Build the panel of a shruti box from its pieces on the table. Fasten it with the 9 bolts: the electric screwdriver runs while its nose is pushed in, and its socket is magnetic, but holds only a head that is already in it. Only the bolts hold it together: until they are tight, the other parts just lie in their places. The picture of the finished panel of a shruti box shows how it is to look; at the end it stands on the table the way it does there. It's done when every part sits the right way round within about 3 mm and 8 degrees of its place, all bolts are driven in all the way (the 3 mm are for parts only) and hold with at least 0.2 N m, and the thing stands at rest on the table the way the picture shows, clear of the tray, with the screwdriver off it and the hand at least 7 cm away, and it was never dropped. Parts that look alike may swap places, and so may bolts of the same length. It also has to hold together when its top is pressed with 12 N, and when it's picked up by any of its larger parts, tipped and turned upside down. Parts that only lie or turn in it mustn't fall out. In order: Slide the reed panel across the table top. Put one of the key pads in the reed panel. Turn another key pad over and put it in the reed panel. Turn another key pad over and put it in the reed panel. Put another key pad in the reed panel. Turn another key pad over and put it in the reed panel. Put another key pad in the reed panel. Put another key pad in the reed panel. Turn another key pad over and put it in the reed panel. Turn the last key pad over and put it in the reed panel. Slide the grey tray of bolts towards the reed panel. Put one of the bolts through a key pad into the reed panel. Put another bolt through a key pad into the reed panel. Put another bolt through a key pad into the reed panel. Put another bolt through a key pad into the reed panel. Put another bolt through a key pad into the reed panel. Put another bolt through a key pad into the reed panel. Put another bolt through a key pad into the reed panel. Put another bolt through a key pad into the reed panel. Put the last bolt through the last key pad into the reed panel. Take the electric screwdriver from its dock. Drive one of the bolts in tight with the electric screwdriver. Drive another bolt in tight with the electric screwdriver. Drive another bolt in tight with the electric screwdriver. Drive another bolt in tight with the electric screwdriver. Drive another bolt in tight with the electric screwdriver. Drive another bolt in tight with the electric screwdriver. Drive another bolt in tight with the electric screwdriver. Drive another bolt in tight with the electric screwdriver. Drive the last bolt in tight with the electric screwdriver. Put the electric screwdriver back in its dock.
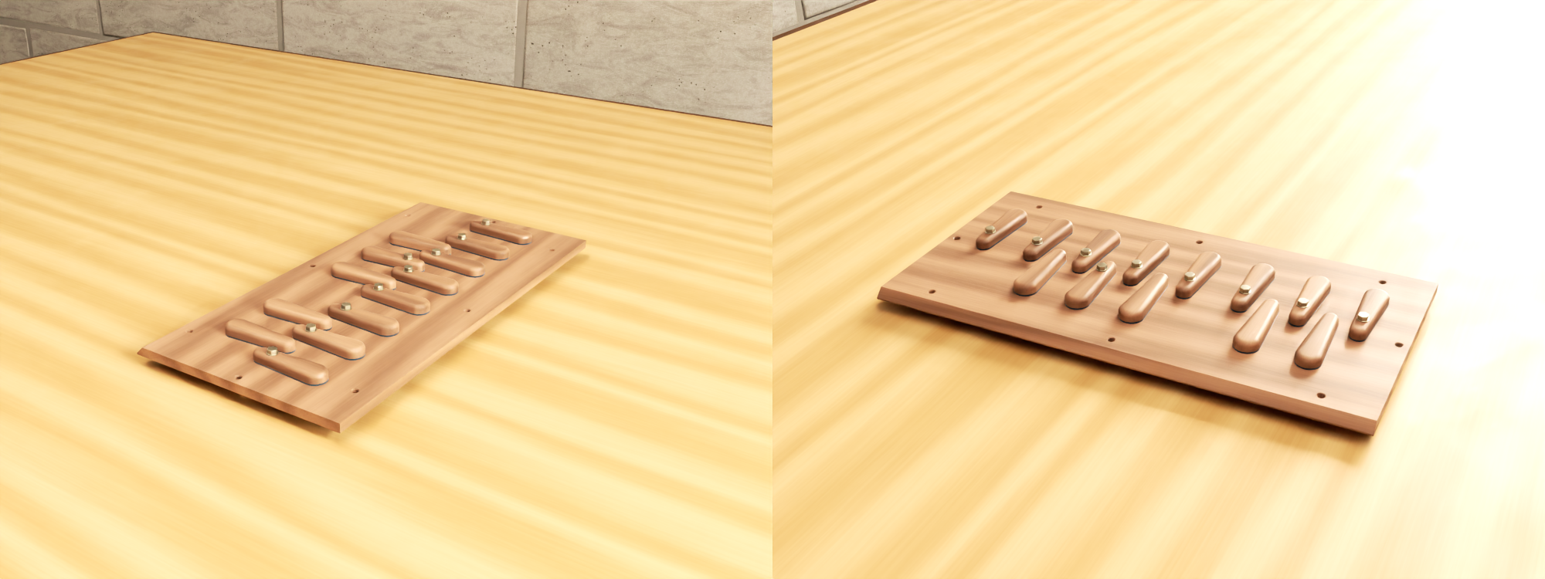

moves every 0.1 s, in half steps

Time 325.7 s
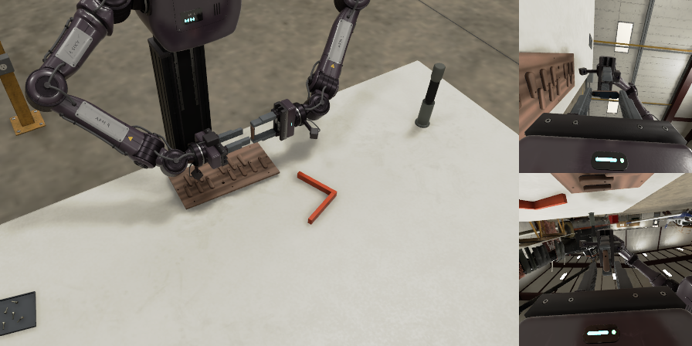C547 R491748516587500550450500587032e370697503 L495748518414500449500400500050e571697616

R504498505
R511498510
R515496513
R516496515
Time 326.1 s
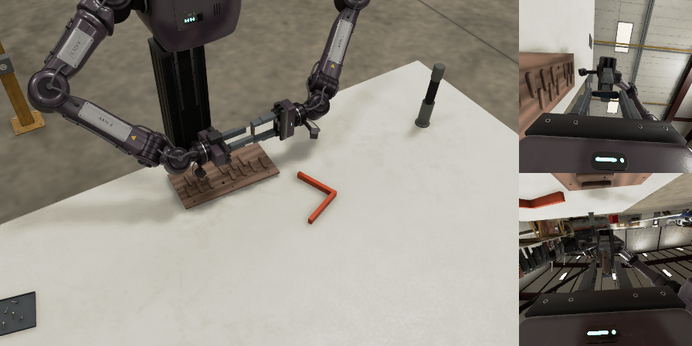C547 R494747517587500550450500587032e371698502 L495748518414500449500400500050e571697616

R515498513
R513500509
R507500505
R502498504
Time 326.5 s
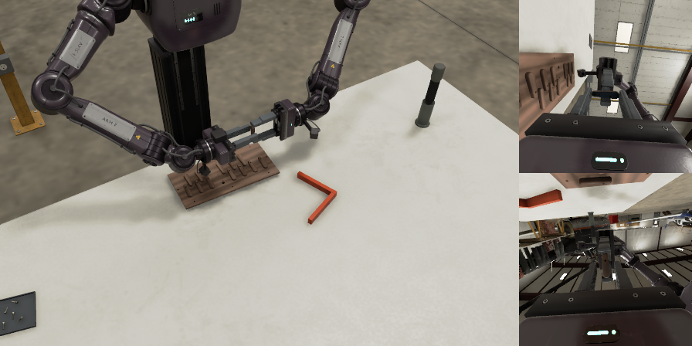C547 R496747519587500550450500587032e373699502 L495748518414500449500400500050e571697616

hold
hold
R498500501500500500468
hold
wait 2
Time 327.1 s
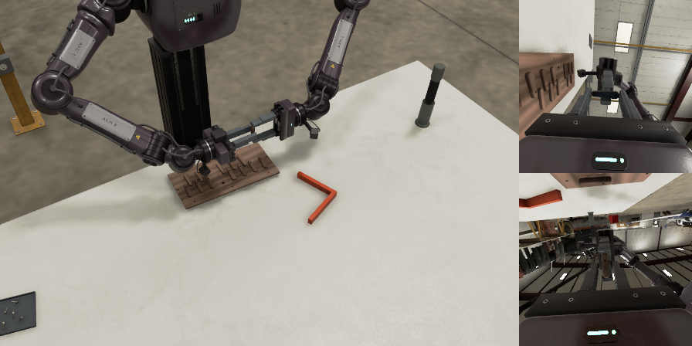C547 R496747519587500550450500587019e373699502 L495748518414500449500400500050e571697616

hold
hold
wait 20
L499498503497500499518
hold
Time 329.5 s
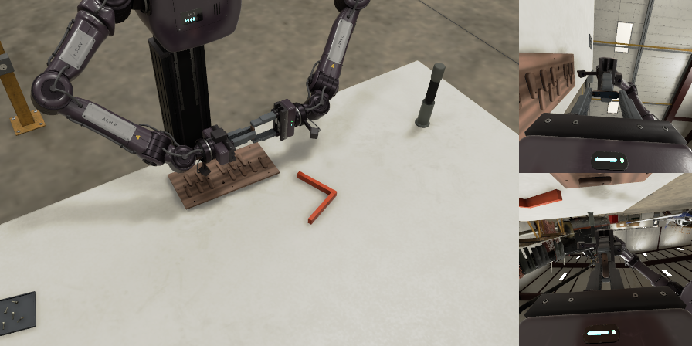C547 R496747519587500550450500587013e373699502 L495748518414500449500400500050e571697616

L499498503500500500500
hold
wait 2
R498498501 L501500502
R488498494 L510500506
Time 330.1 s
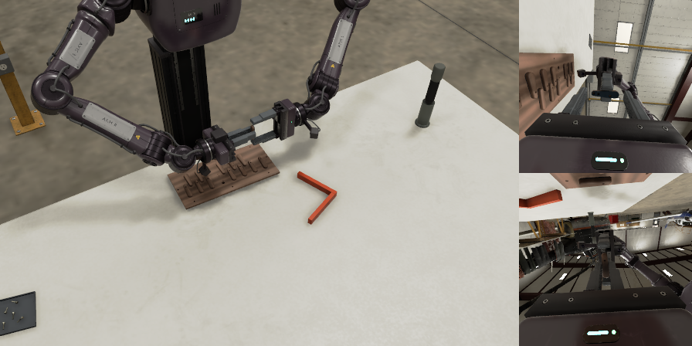C547 R496747519587500550450500587013e373699502 L495748518414500449500400500068e571697616

R476500487501500502500 L523498516
R466512485507500519500 L543500530498500496500
R464522484512502543500 L566504544497500488500
R471528485517508563500e480450492 L574514551492504461500
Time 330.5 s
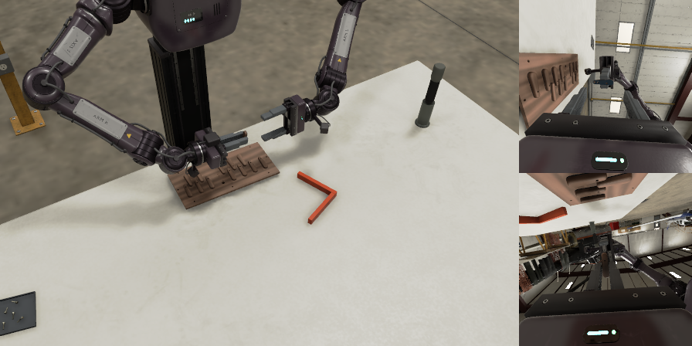C547 R490750515586512549452488587013e368694503 L505749524414503449496400501068e573693622

R477534489521514576500 L576522552487508431500e517412540
R480536490521520581500 L577526554485514418500
R477536489517526581500 L576528557487522418500
R474538488514534580500 L578530560490530418500
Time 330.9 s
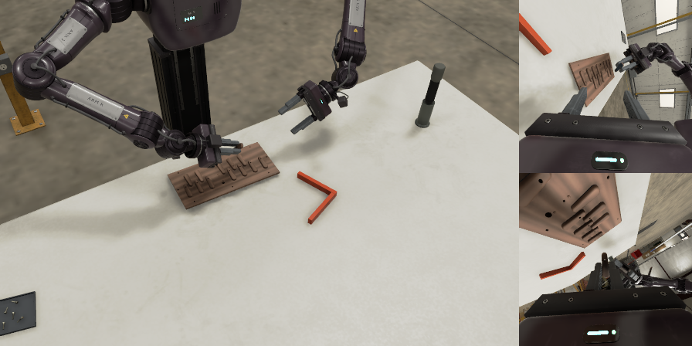C547 R485758513573554542485453587013e368685500 L522754536423545454444418514068e575676633

R476536487511540577500 L581528561492534419500
R476534487507546574500 L581526561498540421500
R473532486502550572500 L582524560503544423500
R473530486497554568500 L584524559507550428500
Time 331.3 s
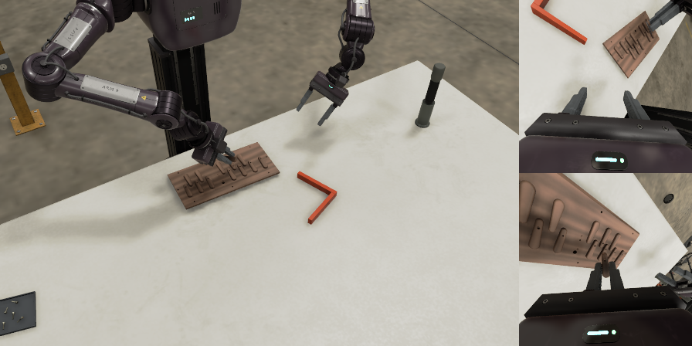C547 R480765510548583527535453581013e378682495 L538760548446578468417457535068e574669638

R473530486491556564500e601490469 L584522559511552430500
R474530488486556558500 L581518558515554435500e505484473
R477526489482554551500 L576514557520552441500
R484528494486538536500 L558508541517538456500e505494469
